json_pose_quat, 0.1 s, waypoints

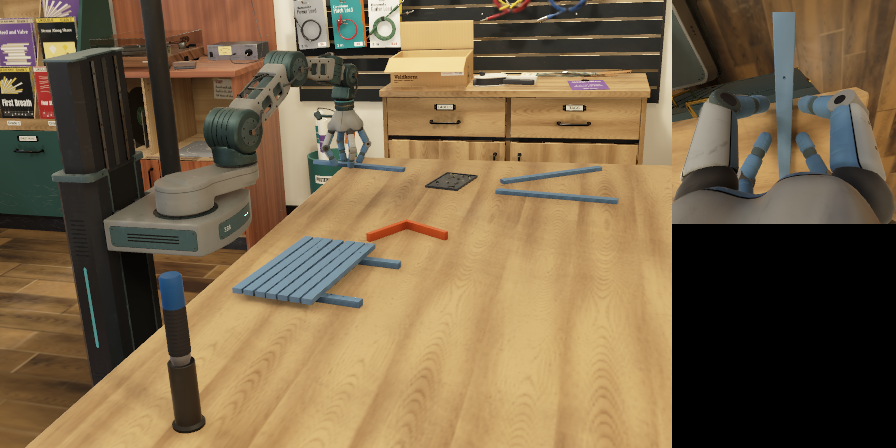R 277 646 781, 0 0 -100, 84 54 0, 58, tips 0 -39 158, 38 0 157, 0 38 157, -38 0 157. Base. Camera 994 -1666 1400, -30 90 -32, 95 30 -5
{"arm": {"position": [0.277, 0.646, 0.781], "rotation": [0.000, 0.478, 0.878, -0.001], "gripper": 0.058, "thumb": [0.000, -0.039, 0.158], "index": [0.038, 0.000, 0.157], "middle": [0.000, 0.038, 0.157], "ring": [-0.038, 0.000, 0.157]}, "base": [0.000, 0.000, 0.000]}

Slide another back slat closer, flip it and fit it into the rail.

{"arm": {"position": [0.277, 0.646, 0.778], "gripper": 0.059, "ring": [-0.040, 0.000, 0.158]}}
